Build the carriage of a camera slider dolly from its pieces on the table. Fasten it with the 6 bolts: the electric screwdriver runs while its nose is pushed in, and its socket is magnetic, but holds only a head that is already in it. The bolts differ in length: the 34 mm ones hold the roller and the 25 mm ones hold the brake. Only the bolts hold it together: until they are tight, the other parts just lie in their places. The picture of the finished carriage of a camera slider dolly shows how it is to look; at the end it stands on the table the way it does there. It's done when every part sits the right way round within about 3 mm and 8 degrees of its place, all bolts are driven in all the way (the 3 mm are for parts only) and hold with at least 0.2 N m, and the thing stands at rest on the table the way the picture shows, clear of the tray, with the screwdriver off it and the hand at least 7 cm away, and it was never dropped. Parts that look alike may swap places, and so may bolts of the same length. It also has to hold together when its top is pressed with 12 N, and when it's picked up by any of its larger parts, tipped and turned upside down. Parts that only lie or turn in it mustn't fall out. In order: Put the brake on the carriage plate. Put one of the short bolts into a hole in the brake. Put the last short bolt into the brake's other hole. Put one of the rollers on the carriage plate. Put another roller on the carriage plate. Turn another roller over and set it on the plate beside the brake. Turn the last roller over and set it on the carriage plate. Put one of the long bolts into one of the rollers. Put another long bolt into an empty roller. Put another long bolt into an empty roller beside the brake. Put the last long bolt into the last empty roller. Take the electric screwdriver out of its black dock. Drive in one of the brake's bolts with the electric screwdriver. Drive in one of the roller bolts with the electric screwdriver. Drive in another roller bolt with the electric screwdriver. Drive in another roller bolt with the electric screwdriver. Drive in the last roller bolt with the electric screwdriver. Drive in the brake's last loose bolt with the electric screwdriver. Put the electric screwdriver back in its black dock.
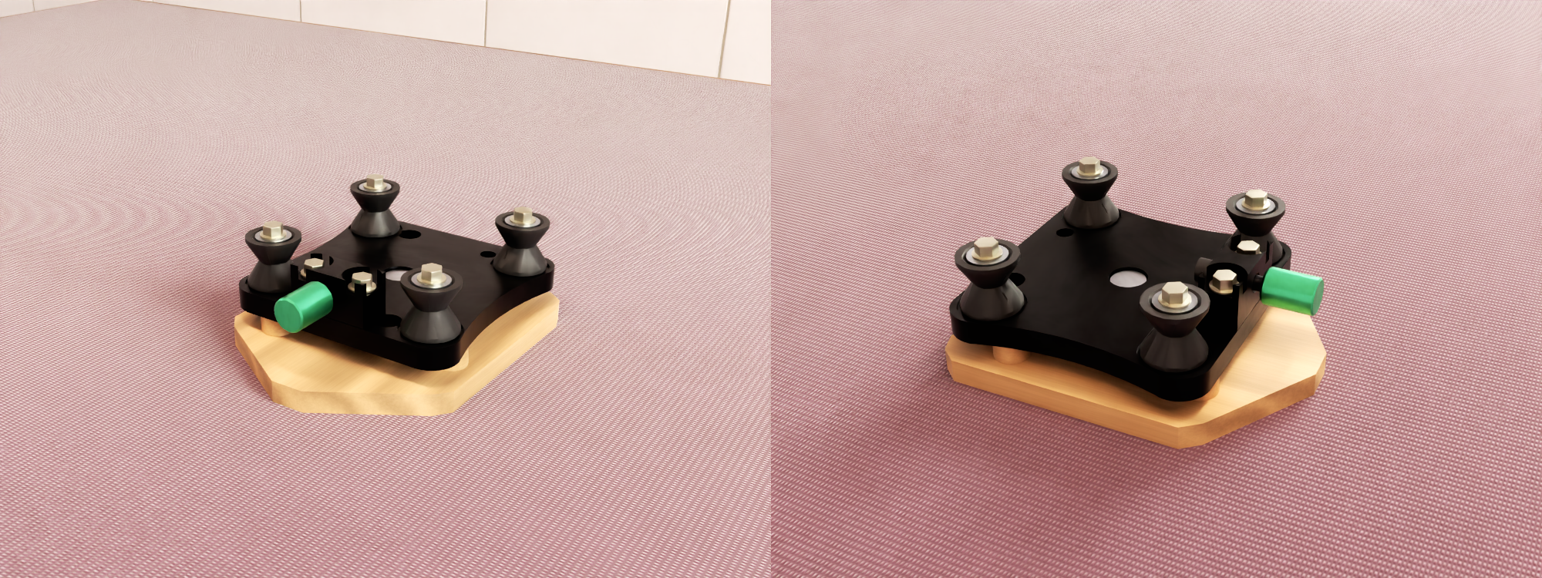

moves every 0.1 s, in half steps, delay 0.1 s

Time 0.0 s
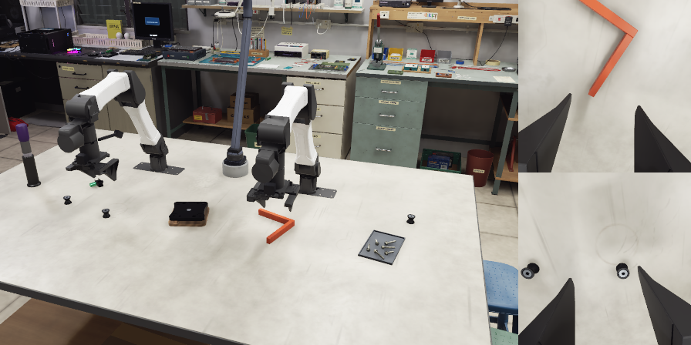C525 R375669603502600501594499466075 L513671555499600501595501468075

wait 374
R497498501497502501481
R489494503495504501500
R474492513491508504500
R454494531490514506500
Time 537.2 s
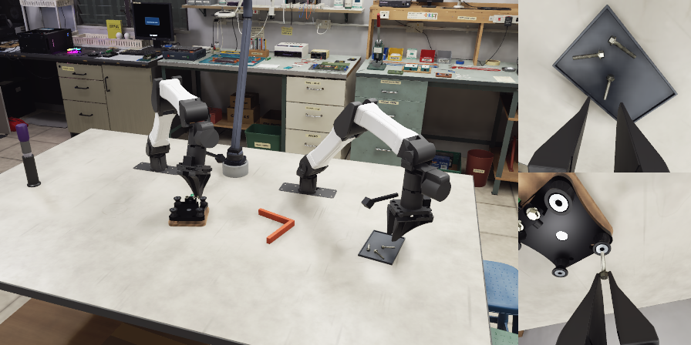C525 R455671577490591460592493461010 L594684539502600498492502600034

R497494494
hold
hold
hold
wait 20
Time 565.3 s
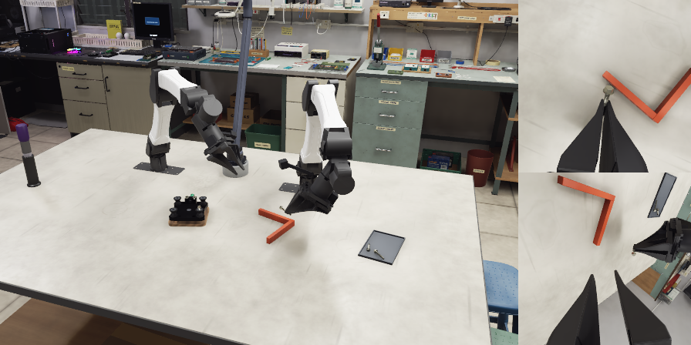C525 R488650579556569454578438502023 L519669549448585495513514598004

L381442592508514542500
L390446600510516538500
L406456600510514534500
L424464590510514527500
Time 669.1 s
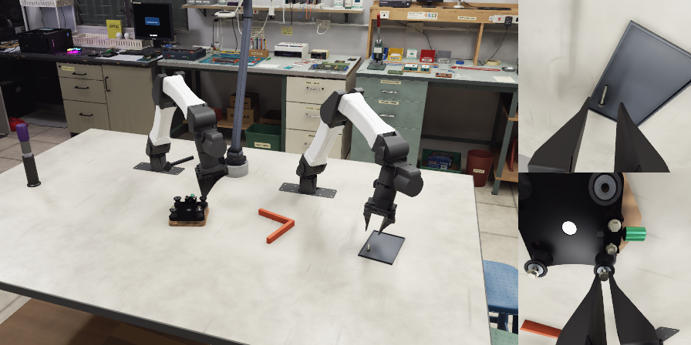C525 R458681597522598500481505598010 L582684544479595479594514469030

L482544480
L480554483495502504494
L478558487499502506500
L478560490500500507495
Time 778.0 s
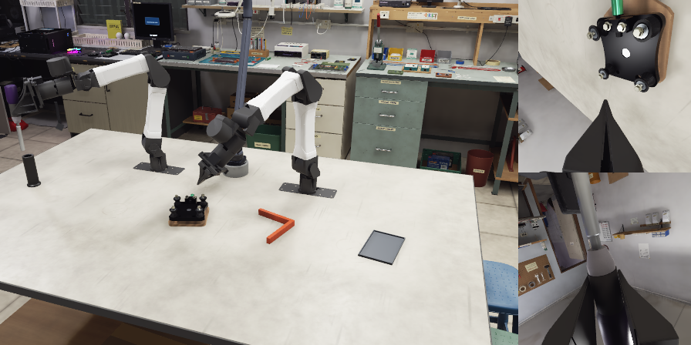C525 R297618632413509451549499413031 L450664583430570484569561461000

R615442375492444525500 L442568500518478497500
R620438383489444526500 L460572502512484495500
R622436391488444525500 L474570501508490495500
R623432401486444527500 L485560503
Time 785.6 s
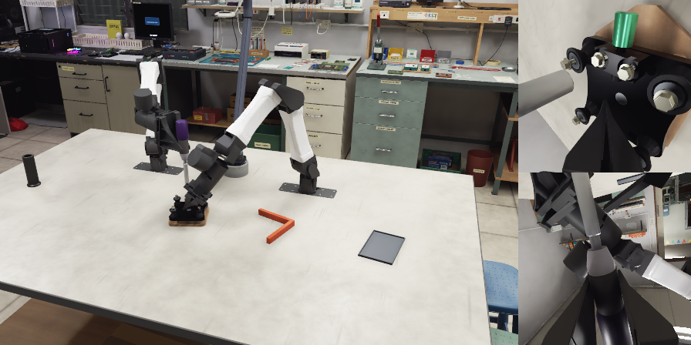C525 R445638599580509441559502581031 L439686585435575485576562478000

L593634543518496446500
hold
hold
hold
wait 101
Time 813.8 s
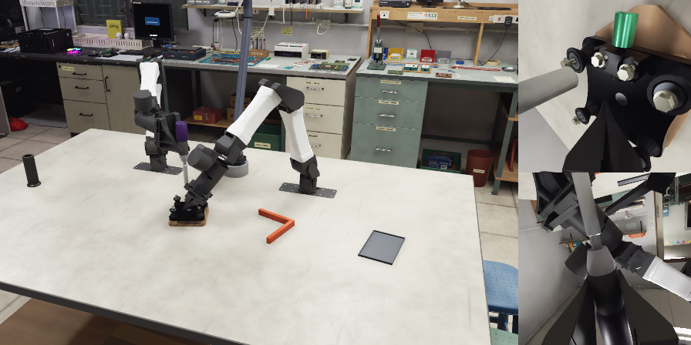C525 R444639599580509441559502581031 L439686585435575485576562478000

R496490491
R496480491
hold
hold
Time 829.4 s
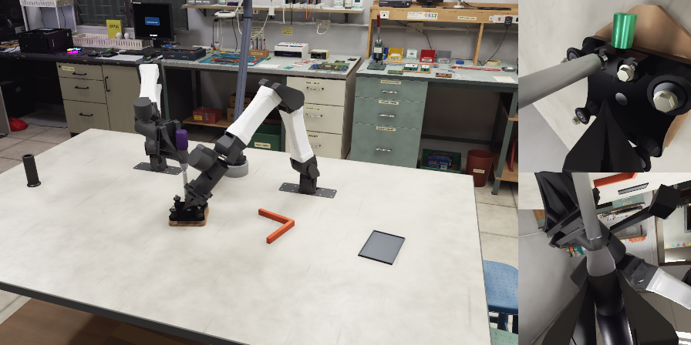C525 R444647598580512442559500581031 L439686585435575485576562478000

R493610528
R493610528
R493610528
R493612528
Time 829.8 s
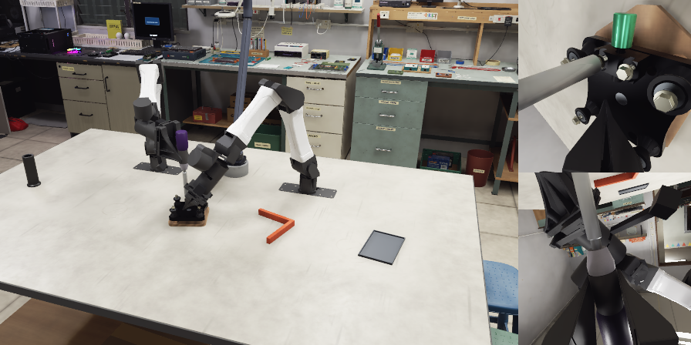C525 R444647598580513442559500581031 L439686585435575485576562478000

R493606528547504507500
hold
hold
hold
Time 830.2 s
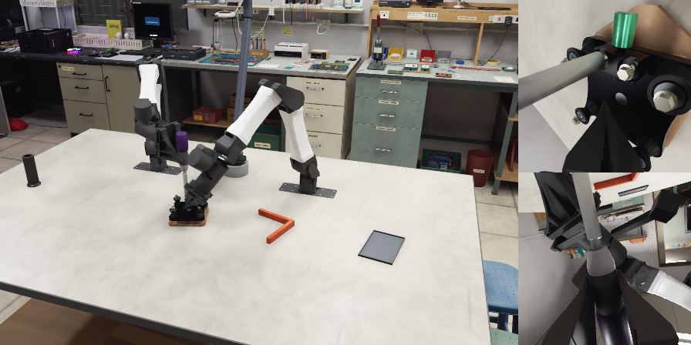C525 R444648598580513442559499581031 L439686585435575485576562478000

hold
R492604530
hold
hold
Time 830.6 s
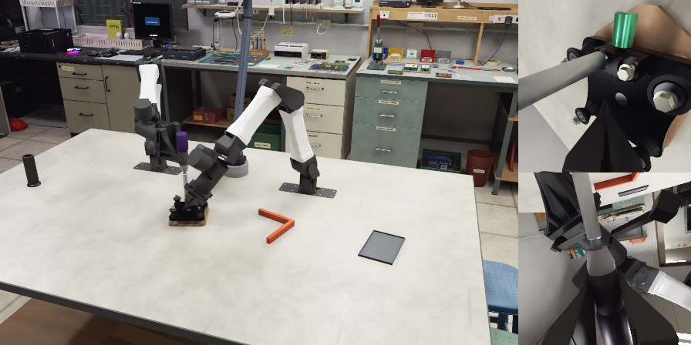C525 R444648598580514442559499581031 L439686585435575485576562478000

hold
hold
hold
hold
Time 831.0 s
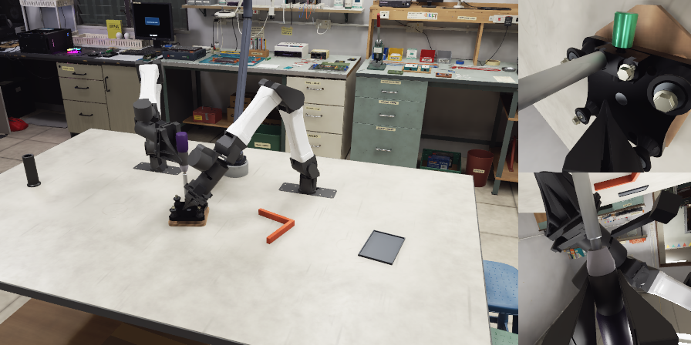C525 R444648598580514442559499581031 L439686585435575485576562478000

hold
hold
hold
hold
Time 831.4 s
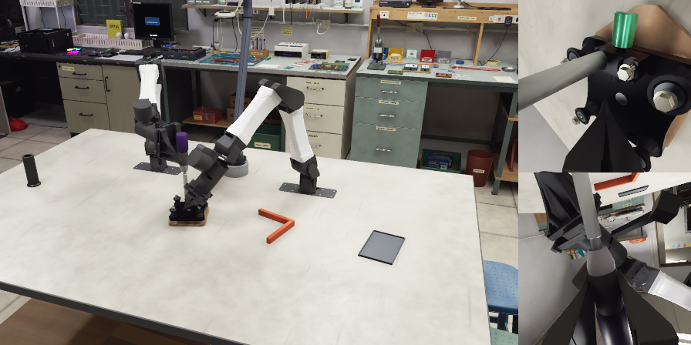C525 R444648598580514442559499581031 L439686585435575485576562478000

hold
hold
hold
hold
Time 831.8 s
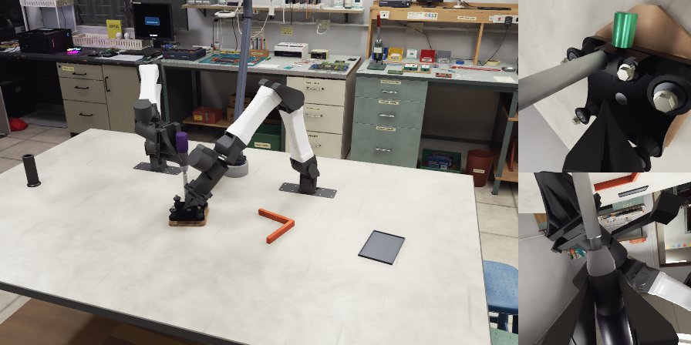C525 R444649598580514442559499581031 L439686585435575485576562478000

hold
hold
hold
hold
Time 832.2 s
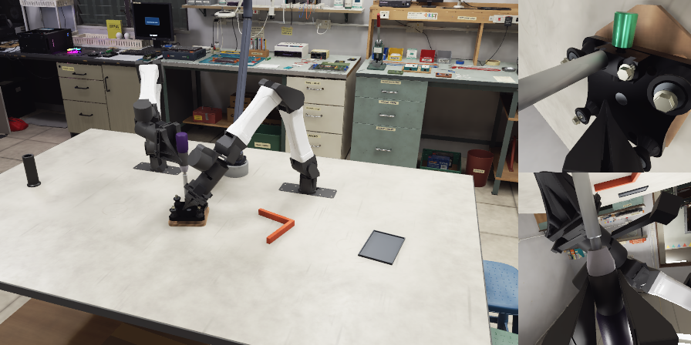C525 R444649598580514442559499581031 L439686585435575485576562478000

hold
R491604532547504507500
R491608532
hold
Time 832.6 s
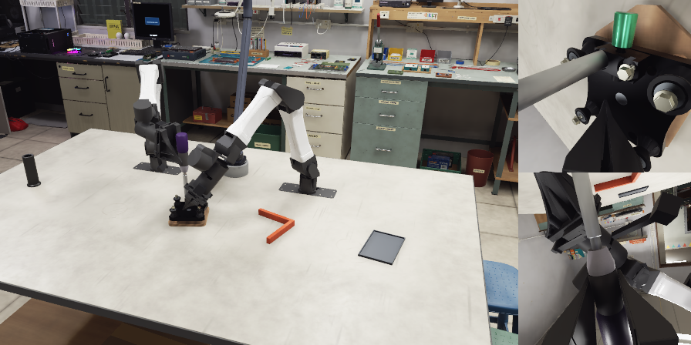C525 R444649598580514442559499581031 L439686585435575485576562478000

R492608533
hold
R493606531
hold
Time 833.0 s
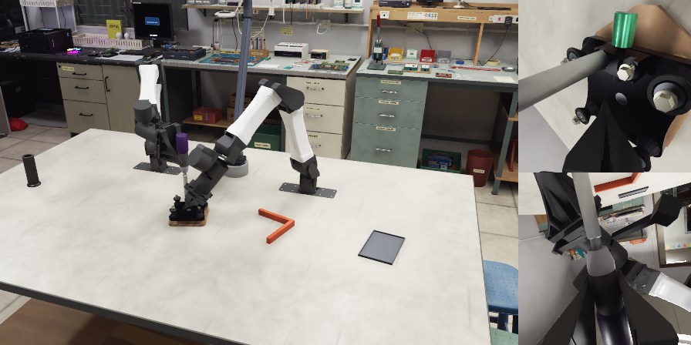C525 R444649597580514442559498581031 L439686585435575485576562478000

hold
R491606532 L593634543518496446500
hold
R491606532547506507500
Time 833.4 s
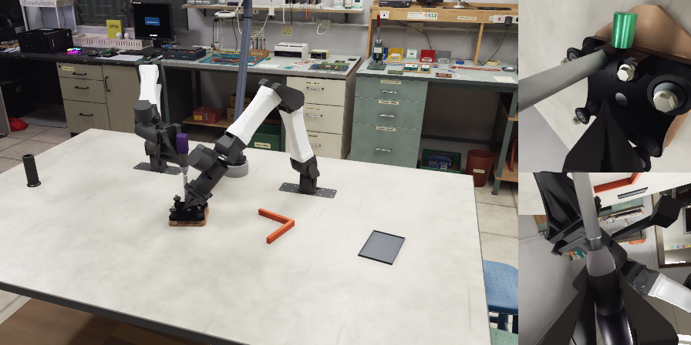C525 R444650597581514443558499581031 L439686585435575485576562478000

hold
hold
hold
hold
R489606531
hold
R489608531
hold
hold
hold
hold
hold
R490608529
R490608529549506508500
R490610529
R490608529
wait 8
R494576522536504505500
R501520510512502503500
R503474502493500500500
R505442496479498497500
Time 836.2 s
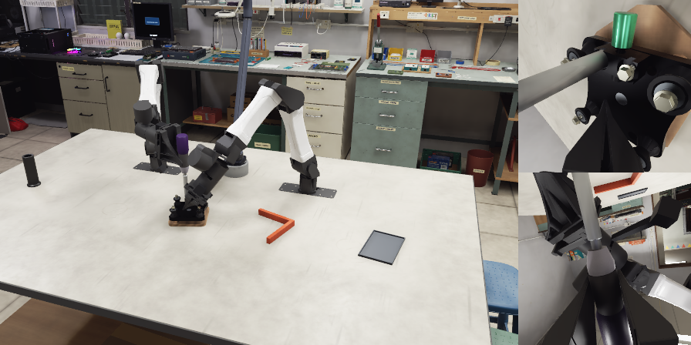C525 R444650597581514443558499581031 L439686585435575485576562479000

R504428493472498497500
R504420493468498495500
R504410493464498495500
R503400495461498496500
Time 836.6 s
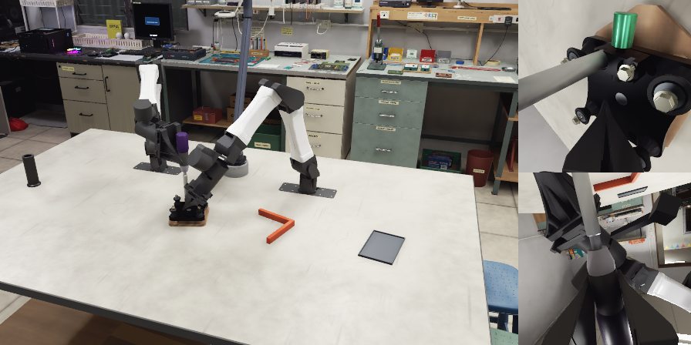C525 R444648598581513443558500582031 L439686585435575485576562479000

R504392498456498495500
R504386498455498494500
R504386498455498494500
hold
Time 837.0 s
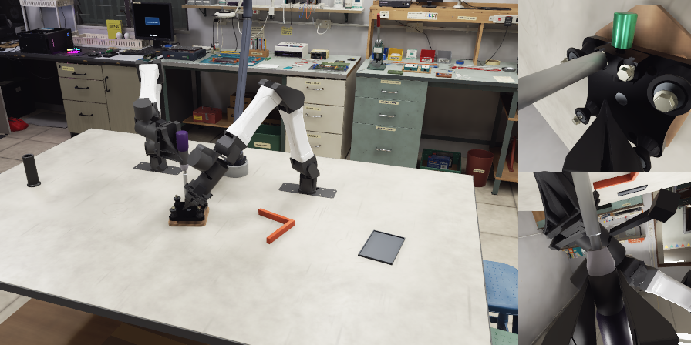C525 R444646598581511442558502582031 L439686585435575485576562479000

hold
hold
hold
hold
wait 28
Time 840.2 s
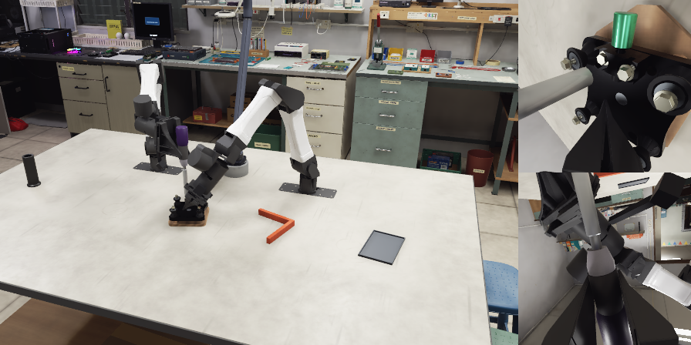C525 R444643598581508442558505581031 L439686585435575485576562479000

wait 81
R503424495
R504416493470498496500
R504408493471498494500
R498408492478502494500
R491414488487506490500
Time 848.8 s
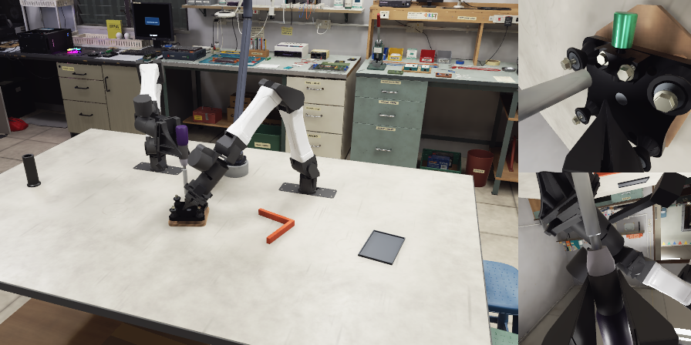C525 R444642598581508442558506581031 L439686585435574485576562479000

R478426478497512489500
R466442471507518488500
R449450461510524487500
R441450454508526486500
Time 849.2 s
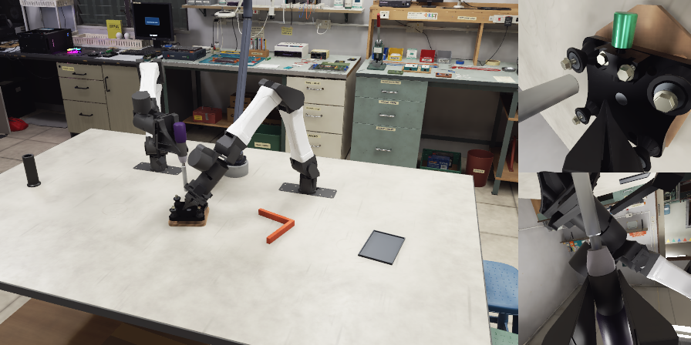C525 R442640596579509439561500579031 L439686585435574485576562479000

R444452453504524489500
R451458457499520490500
R463474469495514492500
R475484479494510494500
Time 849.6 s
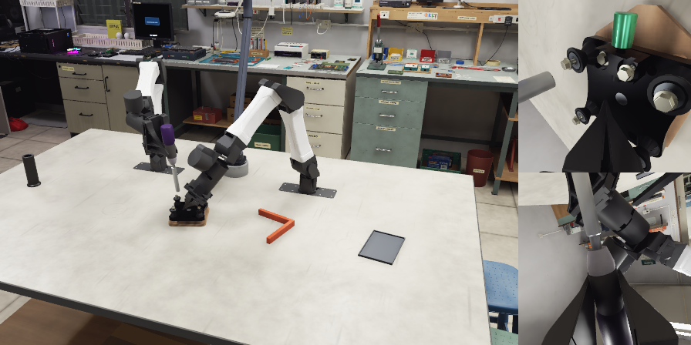C525 R434640592572512432569491572031 L439686585435574485576562479000

R486486485
R493484489
R494482490
R494480490
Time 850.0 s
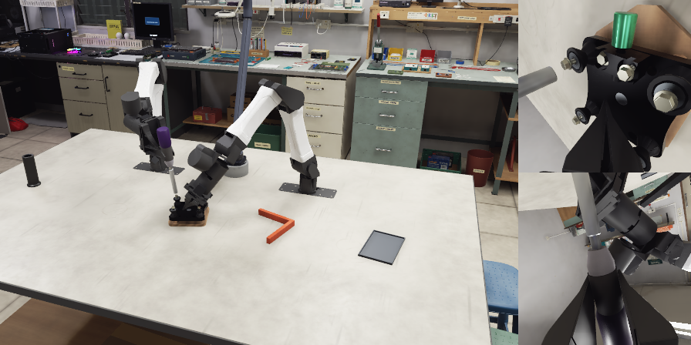C525 R432641591571513430571488570031 L439686585435574485576562479000

hold
hold
hold
hold
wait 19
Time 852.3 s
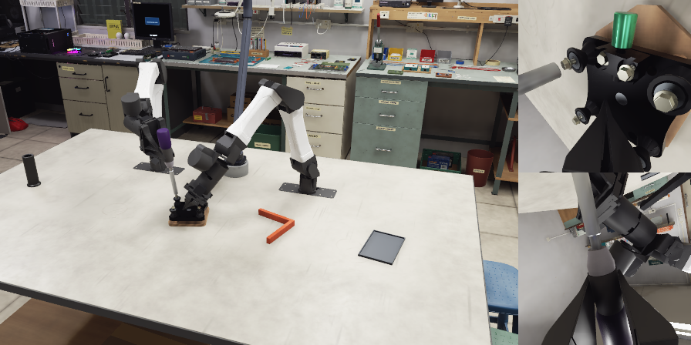C525 R432642591571513430571488570031 L439686585435574485576562479000

hold
hold
hold
hold
hold
hold
hold
hold
hold
hold
hold
hold
hold
hold
R495470488
R495462488483502497500
R496452491
R496448491
hold
R494448490
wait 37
R496452491
R500460488482500499500
R501468487484498500500
R500476484487498499500
R500484484491498499500
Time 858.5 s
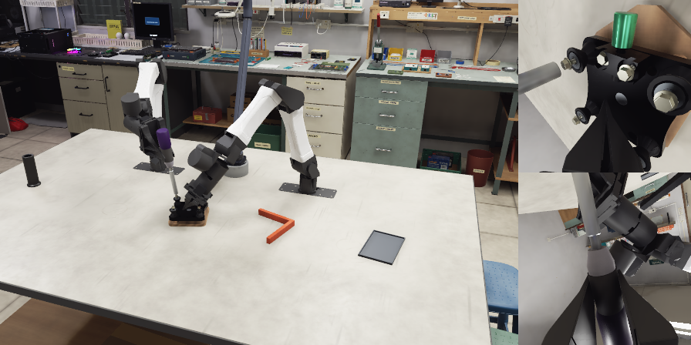C525 R432642591571513430571487569031 L439686585435574485576562479000

R500502488498498499500
R500510496503498499500
R501504498
R500496500
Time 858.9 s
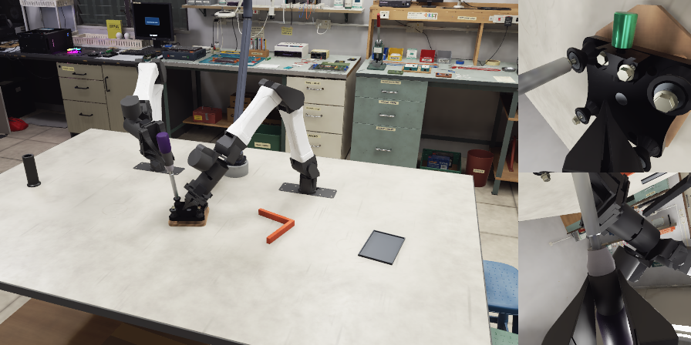C525 R432645591571515431571485569031 L439686585435574485576562479000

hold
R500494500
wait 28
R500490500
R500476496491498499500
R501464494484498500500
R500478493490498501500
R499494495495500501500
R501496498492500505500
R503494502487500506500
R506492506483502509500
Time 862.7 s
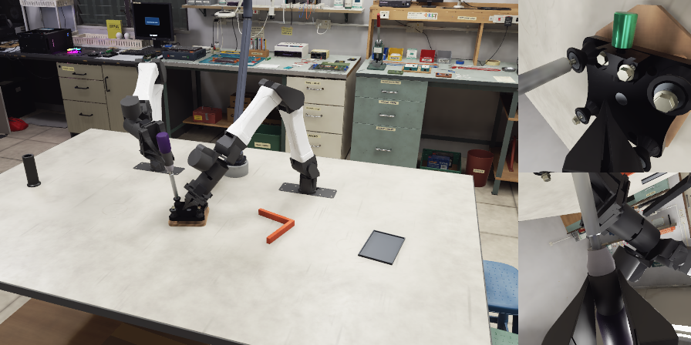C525 R432645591571515431571485569031 L439686585435574485576562479000

R507488511478504510500
R509488519474504513500
R512488523473504514500
R512492523474502513500
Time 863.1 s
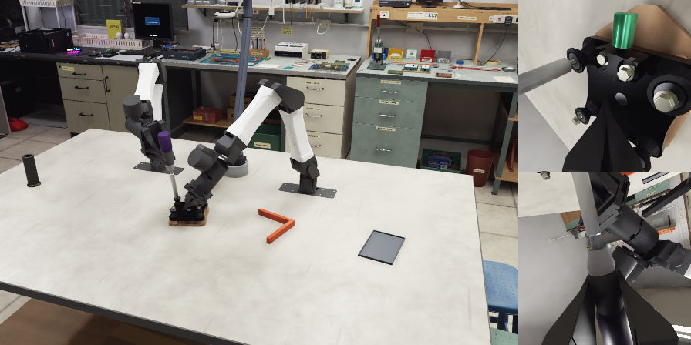C525 R433645592570514430571489569031 L439686585435574485576562479000

R513494522477502512500
R511494520481500509500
R509496517
R506496513
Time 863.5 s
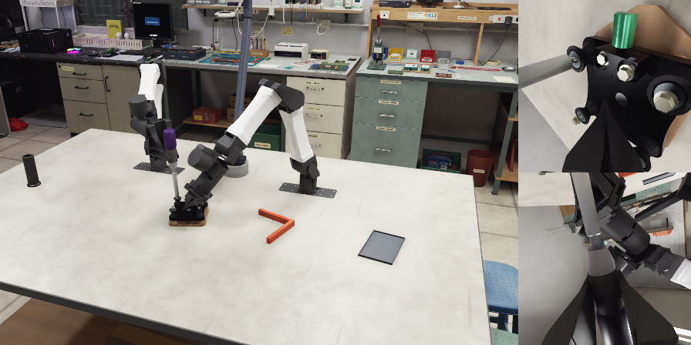C525 R435644596570511429572498570031 L439686585435574485576562479000

hold
hold
hold
hold
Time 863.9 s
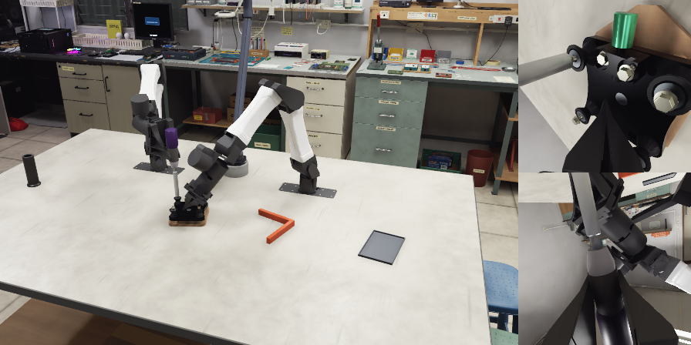C525 R436644597569511429572501570031 L439686585435574485576562479000

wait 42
R501504503499500502500
R500516500506500501500
R497536505516500500500
R496560511527502502500
R495586520537502503500
R496610530546502504500
R494618534551502504500
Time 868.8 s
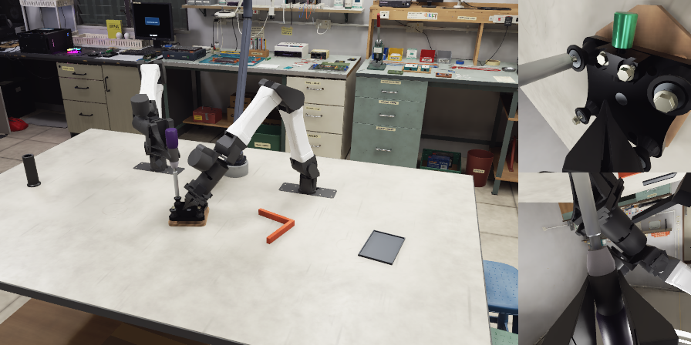C525 R436645597569511429572500570031 L439686585435574485576562479000

R494618534
R494618534551502504500
hold
hold
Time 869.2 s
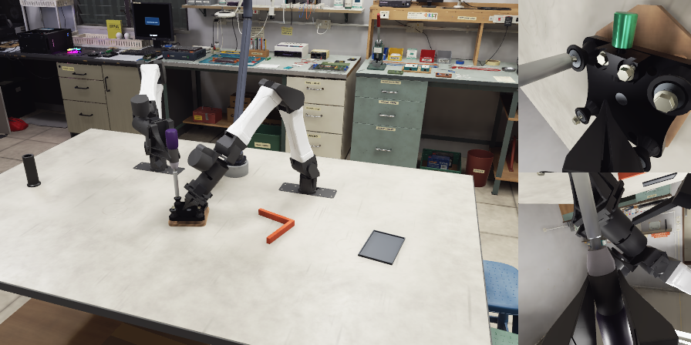C525 R436646597569512429572500570031 L439686585435574485576562479000

hold
hold
R494614534
hold
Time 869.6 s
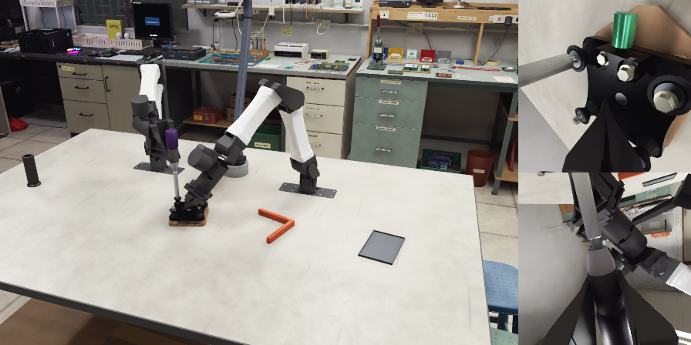C525 R436646596569512429572500570031 L439686585435574485576562479000

R494614534
hold
R495614532
hold
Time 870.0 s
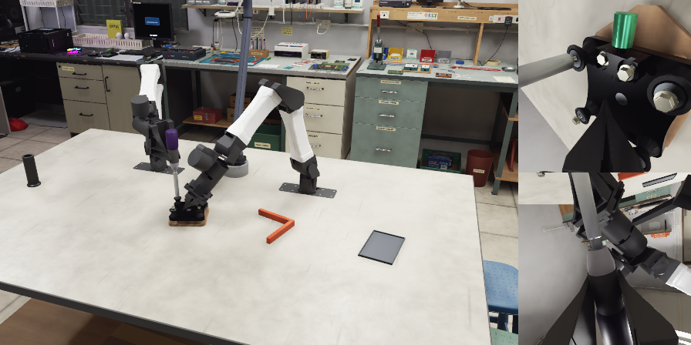C525 R436646596569512429572500570031 L439686585435574485576562479000

R495614532
R495614532
R495614532551504504500
hold
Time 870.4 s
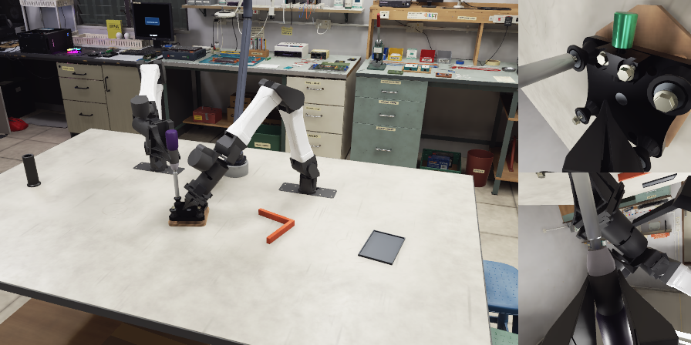C525 R436646596569512429571499570031 L439686585435574485576562479000

hold
hold
hold
hold
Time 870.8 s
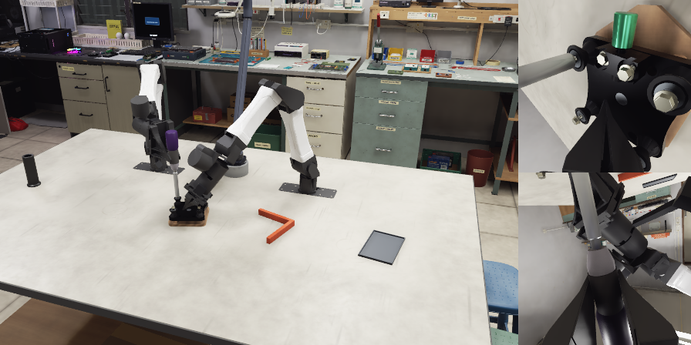C525 R436646596570512429571499570031 L439686585435574485576562479000

R495614532
R493614531
hold
hold
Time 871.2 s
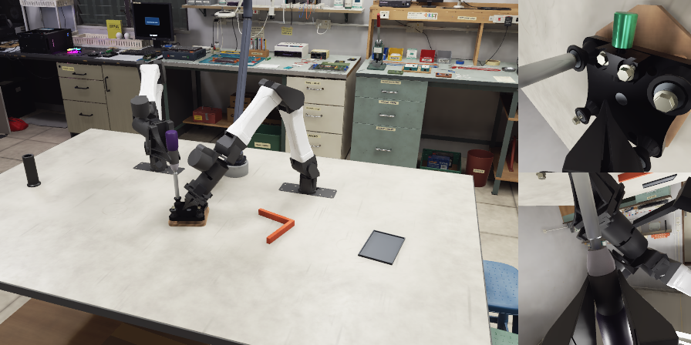C525 R436647596570513429571499570031 L439686585435574485576562479000

R492614533
hold
hold
hold
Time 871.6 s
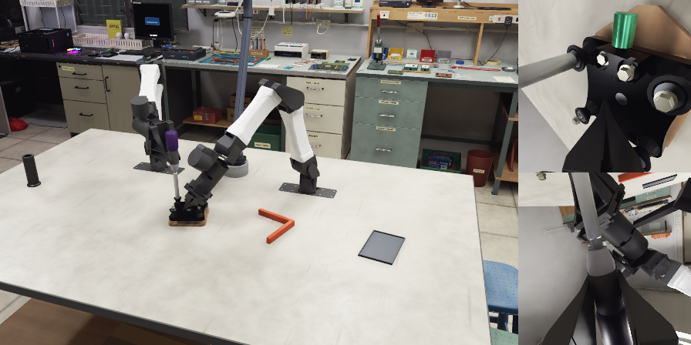C525 R436647596569513429571499570031 L439686585435574485576562479000

R492614533
hold
hold
hold
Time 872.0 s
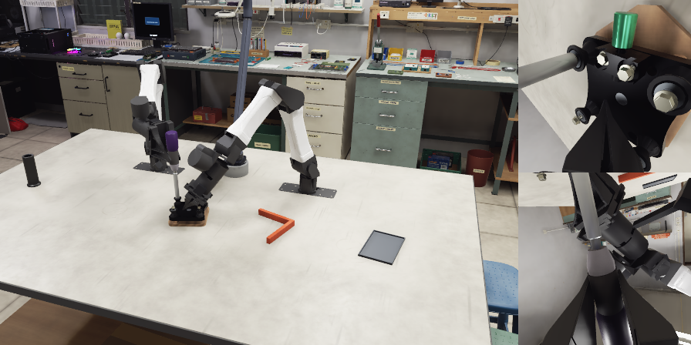C525 R436647596569513429572499570031 L439686585435574485576562479000

R494614534
hold
R494614534551504504500
hold
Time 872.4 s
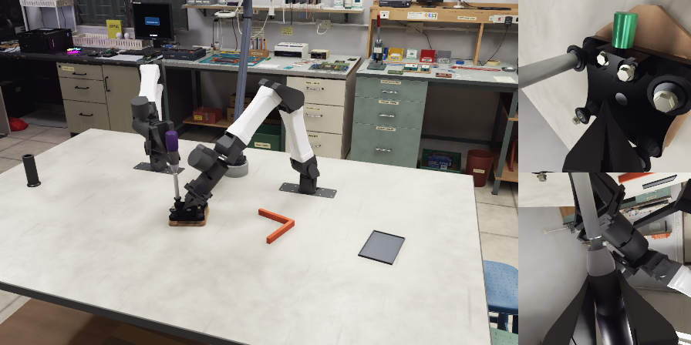C525 R436647596569513429571499570031 L439686585435574485576562479000

hold
hold
hold
hold
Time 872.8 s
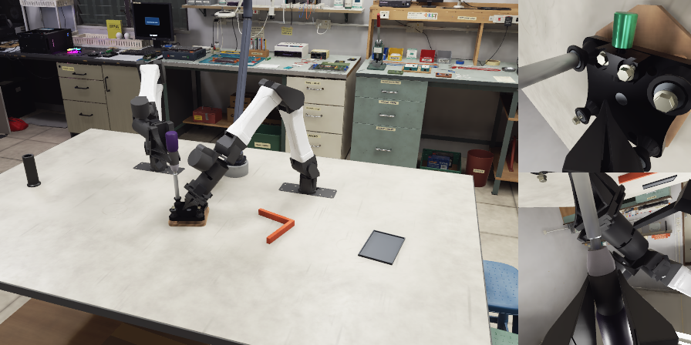C525 R436647596569513429571499570031 L439686585435574485576562479000

hold
hold
hold
R491614534
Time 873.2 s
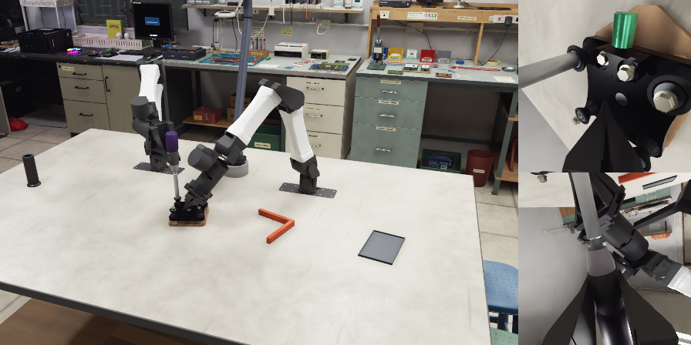C525 R436647596569513429572499570031 L439686585435574485576562479000

hold
hold
R491616534
hold
R492616533
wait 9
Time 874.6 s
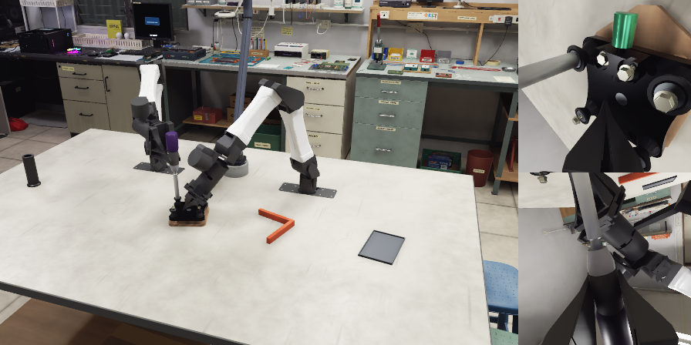C525 R436648596569513429572499570031 L439686585435574485576562479000

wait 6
R493586528539502504500
R496530519515502502500
R499482509494500499500
R502448504480500498500
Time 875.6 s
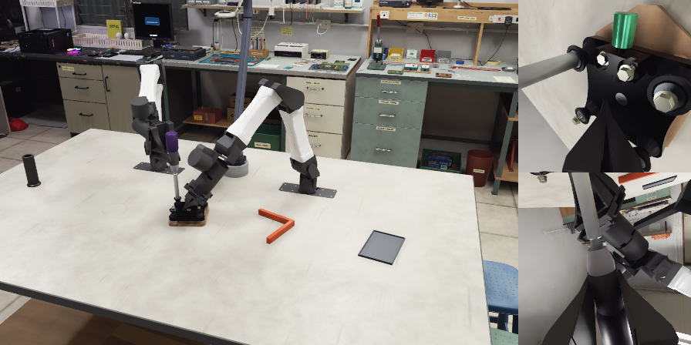C525 R436647596569513429572499570031 L439686585435574485576562479000

R503430499472498497500
R503418499467498497500
R500406500463500497500
R502394501458498496500
R501384503455498497500
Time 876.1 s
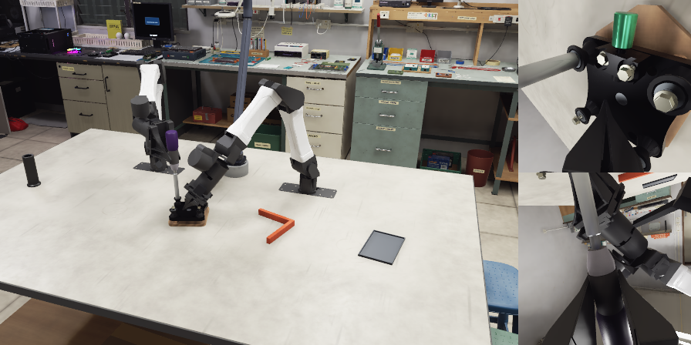C525 R436645596569512429571500570031 L439686585435574485576562479000

R502382504454498496500
R503388502455498497500
hold
hold
